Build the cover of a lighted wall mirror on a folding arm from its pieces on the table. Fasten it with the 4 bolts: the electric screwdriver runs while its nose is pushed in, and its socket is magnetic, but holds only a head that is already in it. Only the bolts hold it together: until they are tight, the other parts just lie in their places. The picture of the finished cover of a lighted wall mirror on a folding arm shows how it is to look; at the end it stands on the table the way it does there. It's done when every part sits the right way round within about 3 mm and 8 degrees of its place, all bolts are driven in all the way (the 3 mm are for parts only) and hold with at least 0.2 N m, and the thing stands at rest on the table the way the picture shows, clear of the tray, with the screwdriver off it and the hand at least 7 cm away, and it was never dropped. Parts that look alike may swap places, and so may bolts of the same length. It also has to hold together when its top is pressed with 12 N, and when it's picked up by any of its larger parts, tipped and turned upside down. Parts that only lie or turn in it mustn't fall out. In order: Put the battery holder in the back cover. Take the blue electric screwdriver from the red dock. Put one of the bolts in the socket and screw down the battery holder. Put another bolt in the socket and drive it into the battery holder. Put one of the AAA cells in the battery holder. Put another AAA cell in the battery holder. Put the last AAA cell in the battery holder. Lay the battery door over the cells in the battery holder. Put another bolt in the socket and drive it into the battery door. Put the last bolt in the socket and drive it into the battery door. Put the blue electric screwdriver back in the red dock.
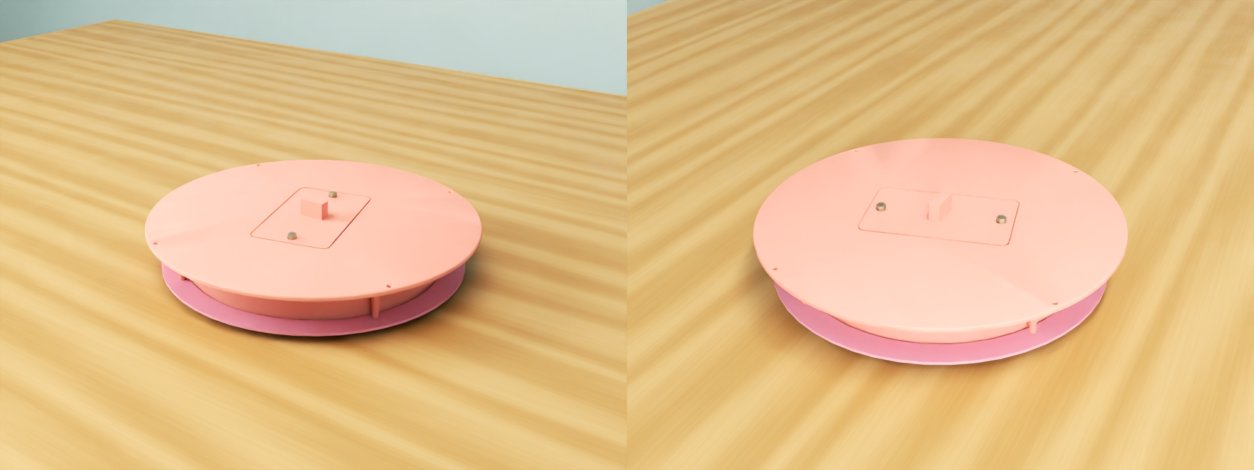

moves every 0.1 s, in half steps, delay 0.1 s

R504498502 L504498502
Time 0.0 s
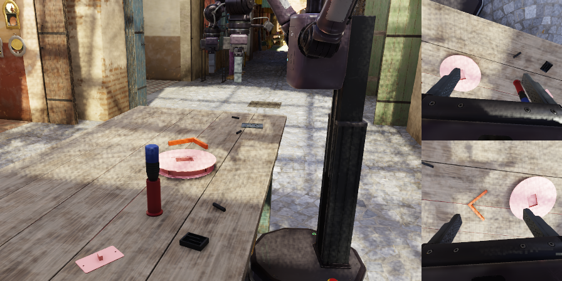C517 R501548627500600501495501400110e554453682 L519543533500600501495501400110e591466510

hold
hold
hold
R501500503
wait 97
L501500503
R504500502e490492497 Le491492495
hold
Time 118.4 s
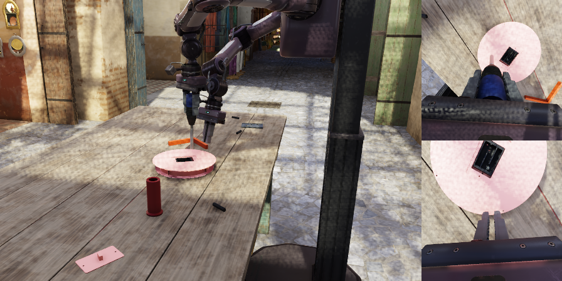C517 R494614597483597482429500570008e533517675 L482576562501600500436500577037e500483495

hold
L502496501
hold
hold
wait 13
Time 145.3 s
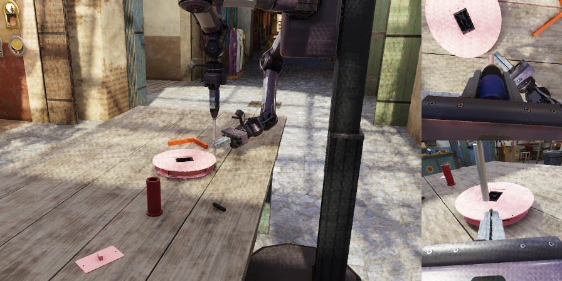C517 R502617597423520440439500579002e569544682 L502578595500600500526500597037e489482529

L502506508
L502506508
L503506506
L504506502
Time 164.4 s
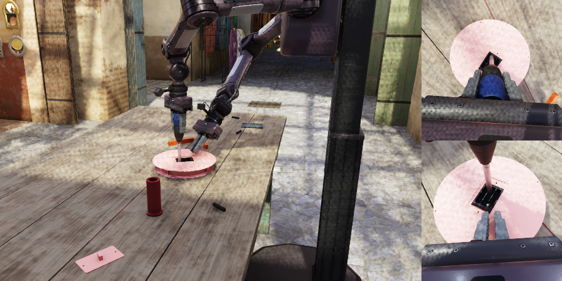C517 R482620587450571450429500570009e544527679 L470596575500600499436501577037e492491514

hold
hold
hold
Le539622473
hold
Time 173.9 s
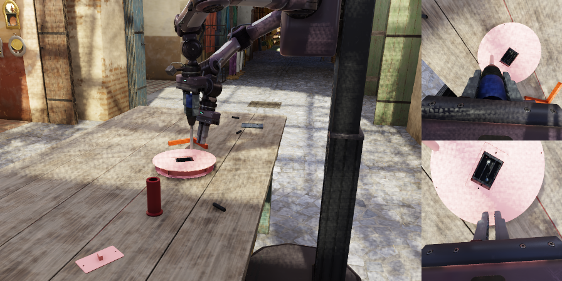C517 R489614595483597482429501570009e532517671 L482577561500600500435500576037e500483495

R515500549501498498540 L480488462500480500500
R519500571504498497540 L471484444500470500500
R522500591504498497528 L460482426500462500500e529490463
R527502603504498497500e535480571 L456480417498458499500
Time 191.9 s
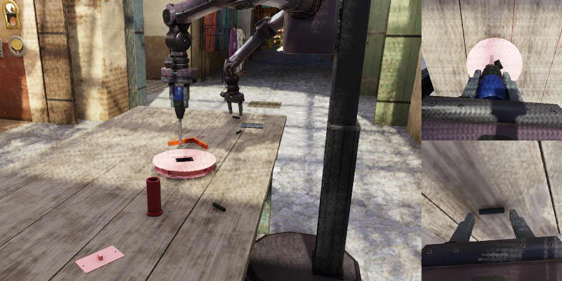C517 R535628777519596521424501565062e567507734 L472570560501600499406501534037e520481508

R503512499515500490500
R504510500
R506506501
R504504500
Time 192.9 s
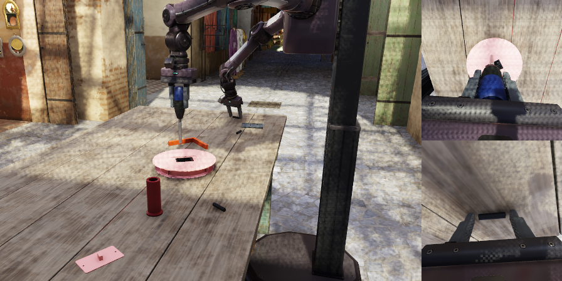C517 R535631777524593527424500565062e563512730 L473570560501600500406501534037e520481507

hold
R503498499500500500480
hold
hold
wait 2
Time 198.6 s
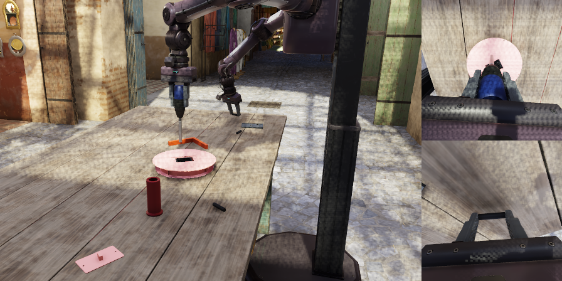C517 R533626768526594522434500575048e564506733 L473569560501600500406501534037e520480507

R475488398494546506500
R474490396496550507500 L503496499
R473488397496550507500
R471488398496548507500
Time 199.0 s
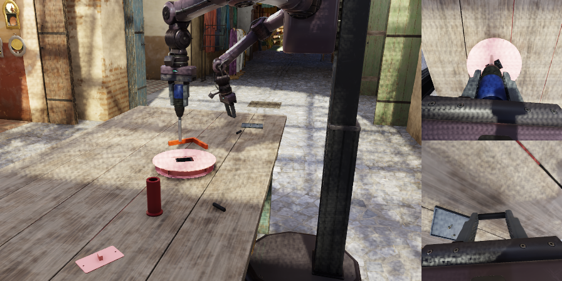C517 R526623746527596510465500594048e563507732 L472568560501600500406501534037e520479507

R470486400498550508500
R471486398498550508500
R473486397498548508500
R472488396500548509500
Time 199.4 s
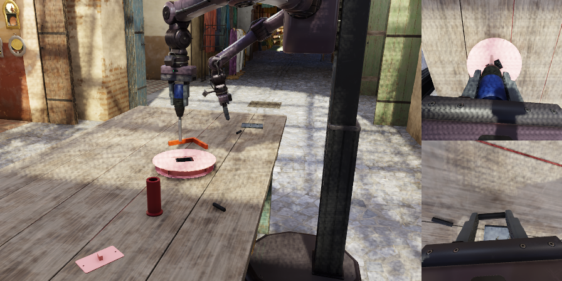C517 R519621724523597499502500600048e563509731 L472568560501600500406501534037e520479507

R472490396502550508500
R472490399502550508500
R470488400502550508500
R469490402502548508500
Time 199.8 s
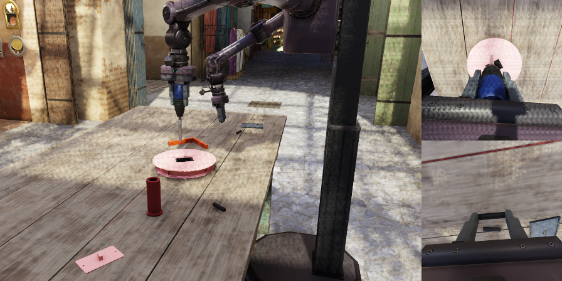C517 R512618702515599494538500592048e561513727 L472568559501600500406501534037e520479507

R467492401502548508500
R468492399503550506500
R468488399505550507500e461518454
R467484401506548506500 Le494494506
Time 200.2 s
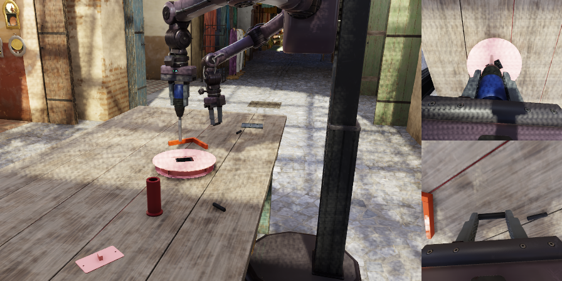C517 R504617680508599492570500572048e555517719 L472568559501600500406501534037e520479507

R468482403506548506500
R470484404506550506500
R475488412507546504500
R476488422505540503500
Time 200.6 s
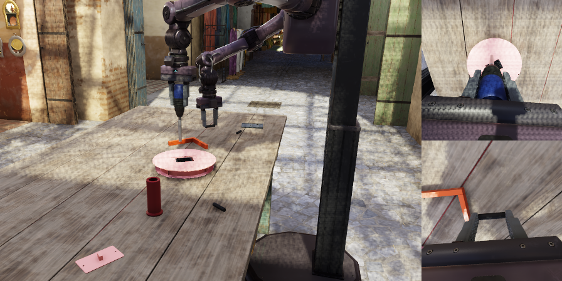C517 R496613658502600496591500542048e546521706 L472568559501600500406501534037e520478508

R482490440505530503500
R487494461504520502500
R492496480502512501500
hold
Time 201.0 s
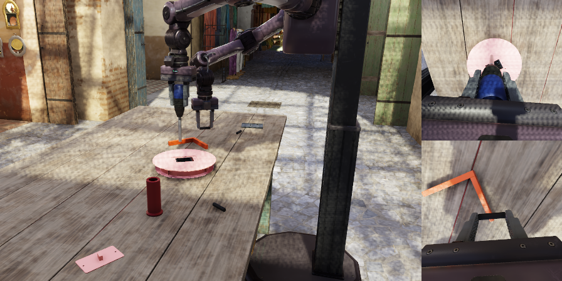C517 R492612646500600499597500522048e542522696 L472569559501600500406501534037e520478508

hold
R504498502
hold
B500501500
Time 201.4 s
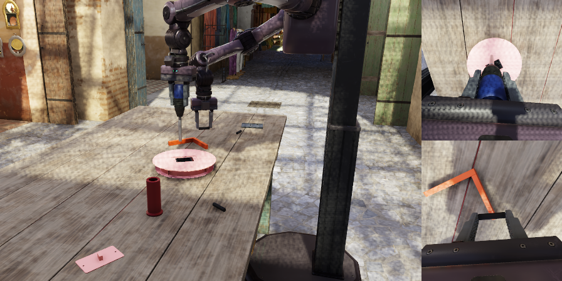C517 R491612646500600499598500522048e542522696 L472568559501600500406501534037e520478508

B500507500
B500516500
B500525500
B500534501
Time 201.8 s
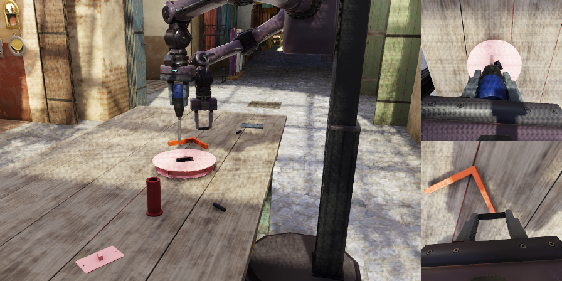C517 R491612643500600499598500522048e540522690 L471568556501600499406501534037e518478502

B499541501
B499547501
B500551500
B500554500
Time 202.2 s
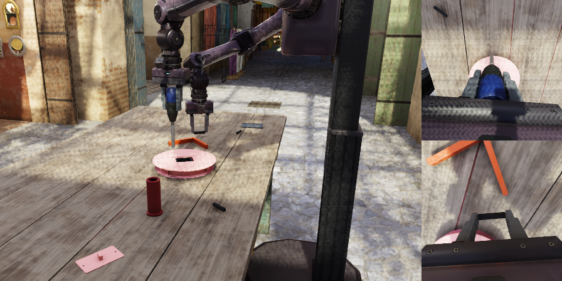C517 R486612623500600499598500522048e535522670 L467568536501600500406501534037e514479482

B499555501
B499555501
B500552501
B500548501
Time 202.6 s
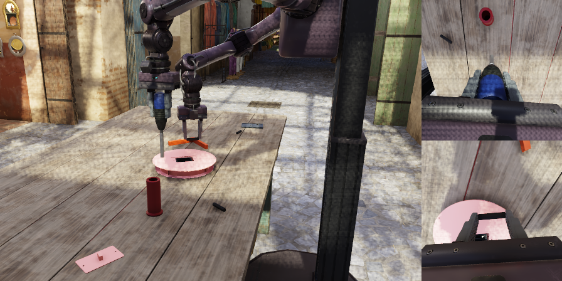C517 R479612599500600499598500522048e528522647 L461569513501600500406501534037e508479459

B499543501
B499536500
B500528500
B500519500
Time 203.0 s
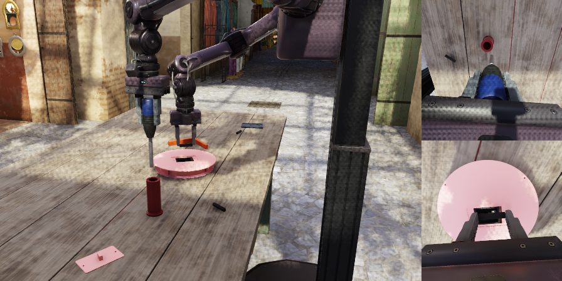C517 R475612582500600500598500522048e525522632 L456569495501600500406501534037e504478443

B500510500
hold
hold
hold
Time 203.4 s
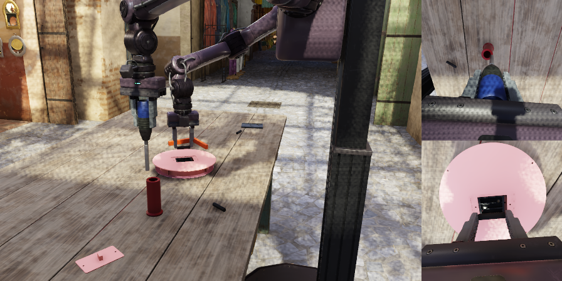C517 R474612579500600499598500522048e524522629 L455568492501600500406501534037e503478440

hold
hold
hold
hold
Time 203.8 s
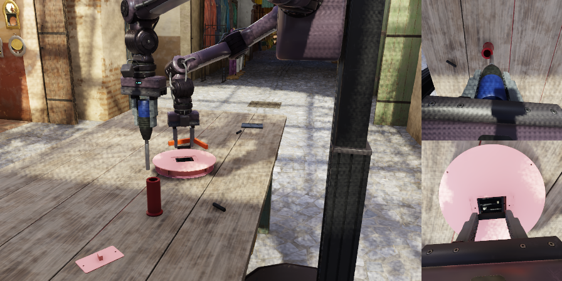C517 R474612578500600499597500522048e524522629 L455569492501600500406501534037e503479440

hold
hold
hold
hold
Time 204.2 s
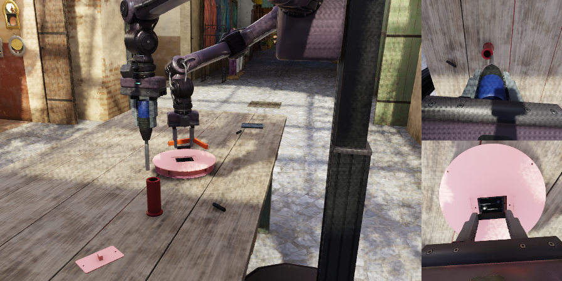C517 R474612579500600499598500522048e524522629 L455568492501600500406501534037e503478440

hold
hold
hold
L504496502
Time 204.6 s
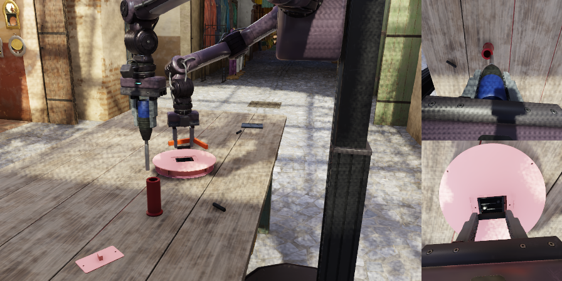C517 R474612579500600499598500522048e524522629 L455569492501600500406501534037e503478440

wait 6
R503506504503500499500
R501518507506500497500
R501530512510500494500
R499540515511500492500
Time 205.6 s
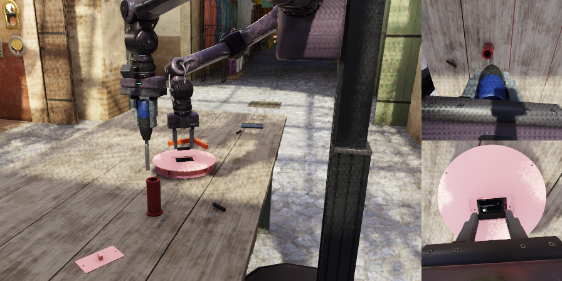C517 R474615580502600503597497522048e522522624 L455569492501600500406501534037e503479440

R498536512509500496500
R501524507505500498500
R503514504503500499500
R501506503
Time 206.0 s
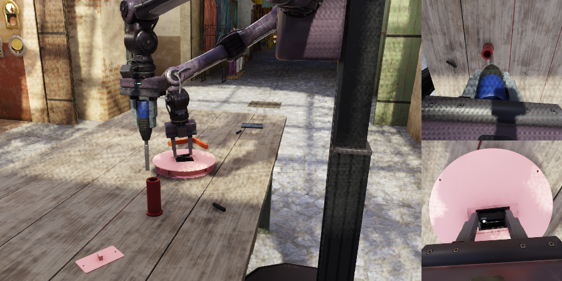C517 R473622581506599508597492522048e521523618 L455569491501600500406501534037e503479440

R502502501500500504500
R502502501499500506500
R502502501498500508500
R501502503497500510500
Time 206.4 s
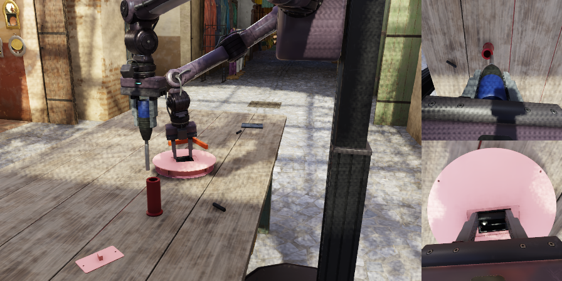C517 R473623581504600508597495522048e522524620 L455568492501600500406501534037e503478440

R502502501498500508500
R504502502499500506500
R503500499498500504500
hold
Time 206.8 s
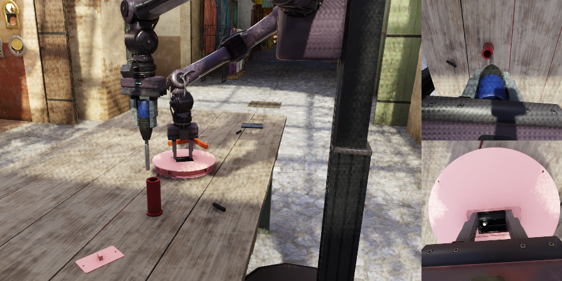C517 R473624582498600507598500522048e524525623 L455569492501600500406501534037e503479440

R504498502
hold
hold
hold
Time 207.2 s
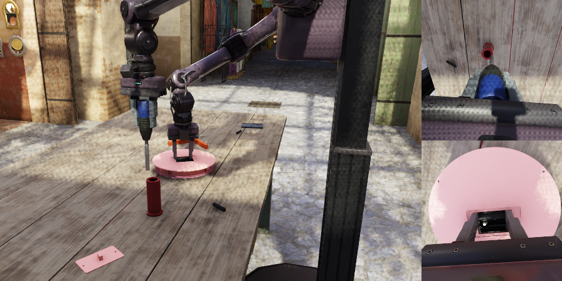C517 R473624582498600507598501522048e524525624 L455569492501600500406501534037e503479440

R502498501500500500514
R502498501500500500506
hold
hold
R504498502
